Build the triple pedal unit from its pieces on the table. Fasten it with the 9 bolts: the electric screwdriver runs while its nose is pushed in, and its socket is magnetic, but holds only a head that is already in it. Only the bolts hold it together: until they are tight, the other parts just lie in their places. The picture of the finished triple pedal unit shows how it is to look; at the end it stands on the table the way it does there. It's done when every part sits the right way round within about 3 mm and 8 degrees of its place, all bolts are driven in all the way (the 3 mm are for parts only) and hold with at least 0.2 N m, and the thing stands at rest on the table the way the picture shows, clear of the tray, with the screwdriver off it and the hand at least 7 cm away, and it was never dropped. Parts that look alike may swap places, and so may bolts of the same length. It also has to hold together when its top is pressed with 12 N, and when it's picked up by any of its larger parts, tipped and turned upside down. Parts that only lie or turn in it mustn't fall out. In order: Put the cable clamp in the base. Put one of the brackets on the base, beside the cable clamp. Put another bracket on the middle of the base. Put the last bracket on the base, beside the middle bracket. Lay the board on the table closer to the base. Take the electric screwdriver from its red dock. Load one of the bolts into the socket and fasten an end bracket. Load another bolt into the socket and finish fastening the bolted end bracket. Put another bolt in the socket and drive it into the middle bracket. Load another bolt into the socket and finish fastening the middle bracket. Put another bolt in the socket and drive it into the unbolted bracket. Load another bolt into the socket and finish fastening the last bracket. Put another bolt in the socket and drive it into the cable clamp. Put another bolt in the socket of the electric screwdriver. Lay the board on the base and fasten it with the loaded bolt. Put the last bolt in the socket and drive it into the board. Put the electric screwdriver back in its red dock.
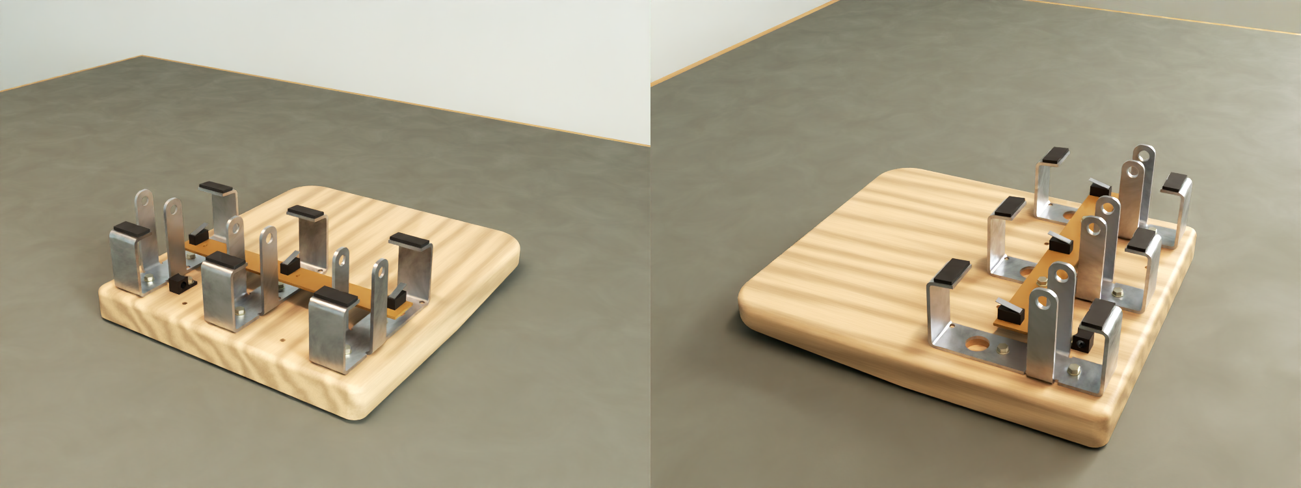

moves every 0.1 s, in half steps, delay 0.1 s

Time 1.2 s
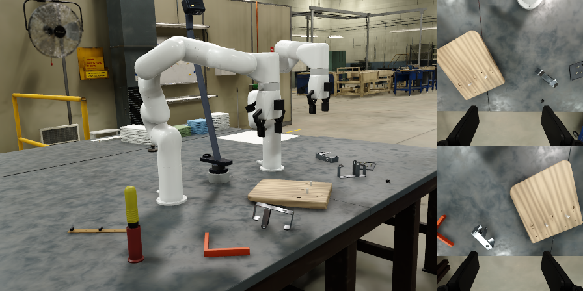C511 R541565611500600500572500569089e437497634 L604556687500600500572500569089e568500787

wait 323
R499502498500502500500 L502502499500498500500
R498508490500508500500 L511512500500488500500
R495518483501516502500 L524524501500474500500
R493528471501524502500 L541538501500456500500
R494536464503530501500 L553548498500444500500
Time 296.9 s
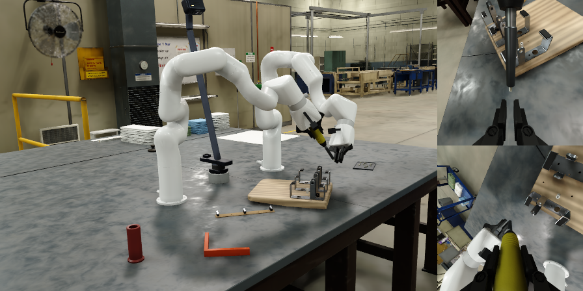C511 R597574665553579532417555503032e465499646 L625608684467577446431519570011e571496756

R491490493 L510484513501496502500
R485484484498502501500 L520478522505486507500
R478482478497506503500 L530486527515466516500
R475486475496508506500 L532500526520452524500
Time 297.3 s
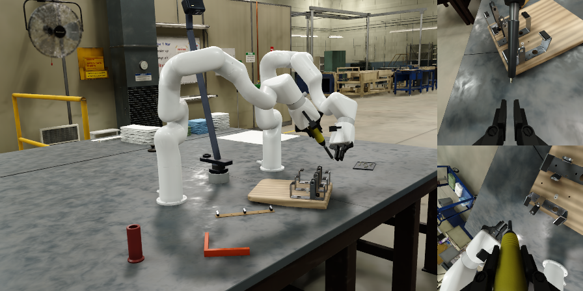C511 R595573664553579532417555503032e463498646 L627606686468577446429518568011e569496758

R468488468492510507500 L536510526525442529500
R464492458490512508500 L535514523526440528500
R460492454491514510500 L534516521526438528500
R460492454491516510500 L535516523525438529500
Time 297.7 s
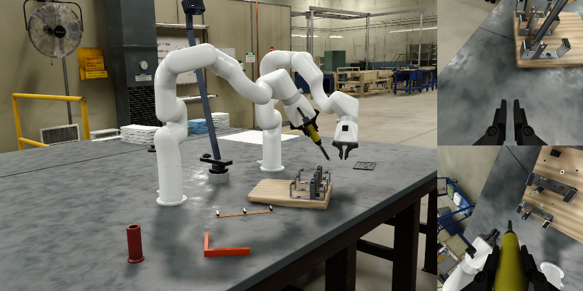C511 R589571657551583523414551507032e457497648 L635607692474581447406492534011e570496758

R457490451491516510500 L536516525525436529500
R454494450490516513500 L538512524522436528500
R456490449490518513500 L536514526521434526500
R458490454493516514500 L535514529519434527500
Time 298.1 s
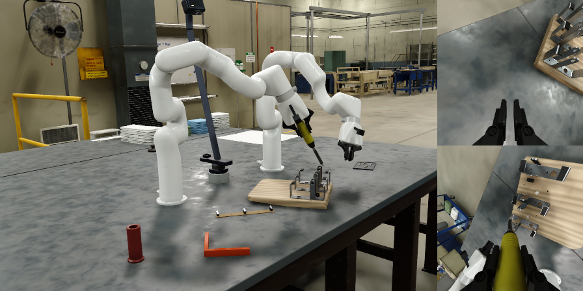C511 R580570646546588511412545514032e449496650 L642610697480585451406469486011e574497757

R457490452493516514500 L535512527519434525500
R457488451493516514500 L535512529519432525500
R455488453493516514500 L532512526518432523500
R458494454493516514500 L532514530516434524500
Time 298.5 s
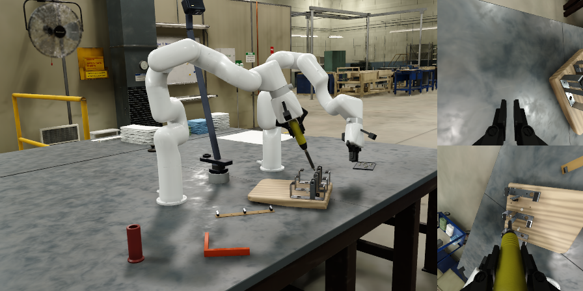C511 R571568637539592502410538521032e444496652 L649613703485587454427459445011e576497756

R464502458494516511500 L532514530513432523500
R471512464496512510500 L533512530513432523500
R477522470497510510500 L531512529513432521500
R484528476497508508500 L532512532513430521500
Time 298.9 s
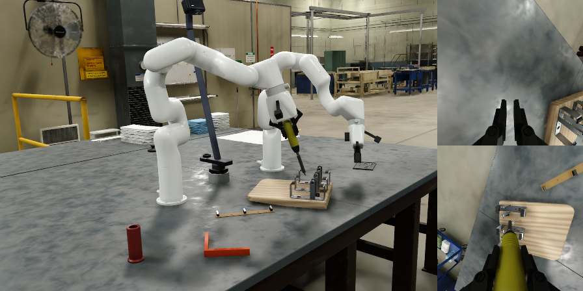C511 R563568628530595493410531530032e441496653 L655615709492590458471457414011e579498756

R493536488 L532512530511430522500
R502538495 L533510530510432520500
R504538499 L532510530507430519500
R504532499 L529510529507430517500
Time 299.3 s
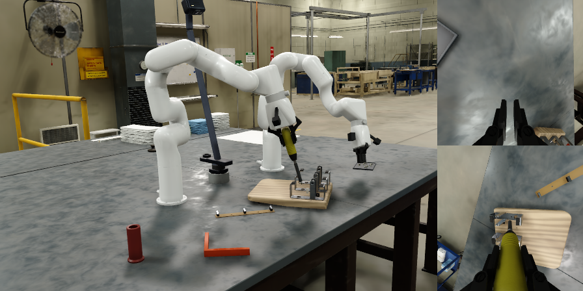C511 R561576624526596490410528534032e443496652 L663618716498593463530466411011e582499755

R504522500 L529510529507430517500
R504520499 L530506531505430517500
R501514497 L526508533504430516500
R503508497 L527508535504428516500
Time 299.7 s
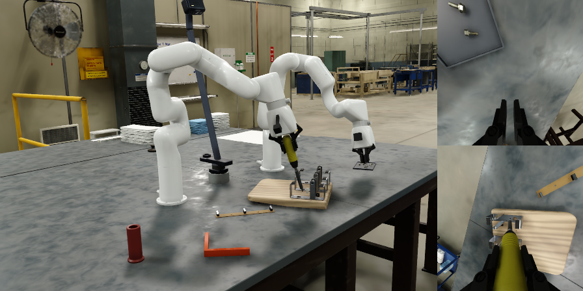C511 R562582623526596490410527533032e446496651 L669620723503595468574476438011e585500754

R504506499 L525508531501428514500
R504508499 L526508533501428513500
R504506499 L525508531501430513500
R504506499 L528508532501428513500
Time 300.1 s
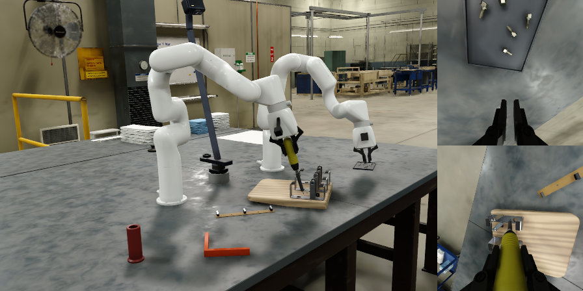C511 R562584623526596490410528533032e447496650 L675622730509596472598486484011e587500754

L529506534498426512500
L524508533498428512500
L522506532497434510500
L519504525498446505500
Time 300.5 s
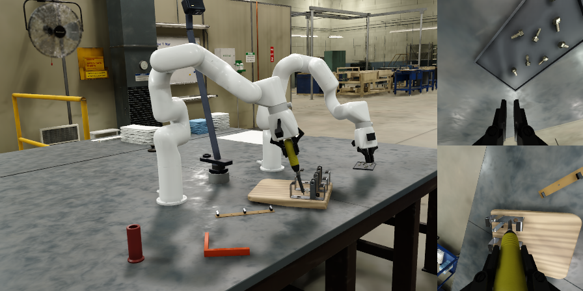C511 R563585623526596490410528534032e448496649 L680624737514596477593496537011e590502752

L514502520498458505500
L507502512499474503500
hold
L497502499500498500500
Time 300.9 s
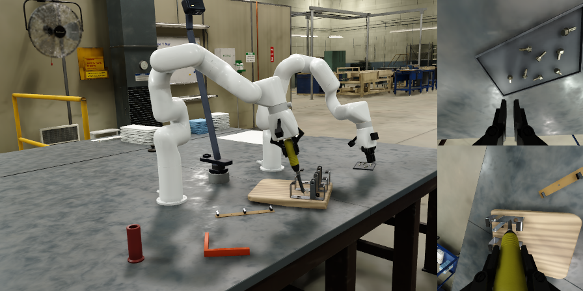C511 R563585623526596490410528533032e448496649 L684624742517597480577500564011e591503751

hold
hold
hold
hold
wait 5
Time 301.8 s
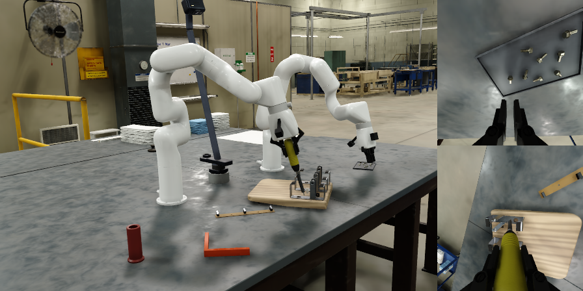C511 R563585623526596490410528533032e448496649 L683624741517597481576500564011e591502751

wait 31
R500502500 L499504503
R499506498 L497510508
R499508498 L490520513
R501506497 L486524514
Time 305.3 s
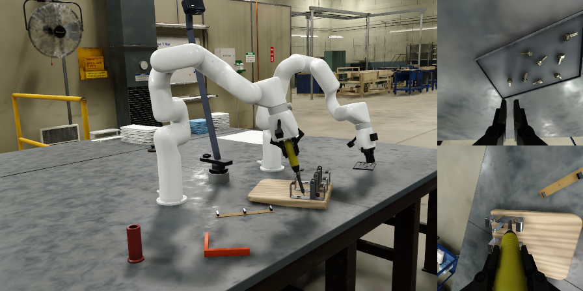C511 R563586623526596490410528533032e448496649 L683626742517597481576500564011e592503751

R499504498 L487524512
R500504500 L494520507
R500502500 L498516501
L500512500
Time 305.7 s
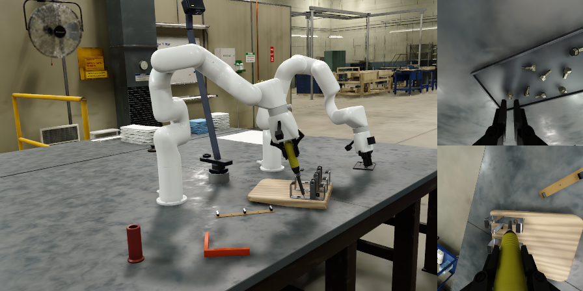C511 R563587622526596490410528534032e449496649 L681630744517597481577500564011e594504751

R496502501 L503508501
R494502500 L503508501500500500489
R494502502
R494500502
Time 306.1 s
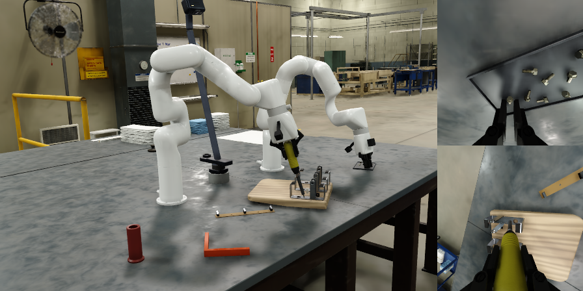C511 R562587623527596490410528533032e448496649 L681632744517597480576500564011e595505750

R496498501
R497498499
R507498495502500506500 L500496500
R517496493503500512500
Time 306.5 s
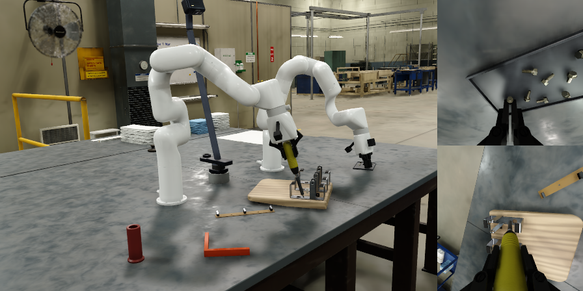C511 R562587623527596490410529533032e448496650 L681632744517597481576500564003e596505750

R526494490505500517500 L502502499
R529494486506502521500 L500506500
R533494485509502522500
R533496487507500523500
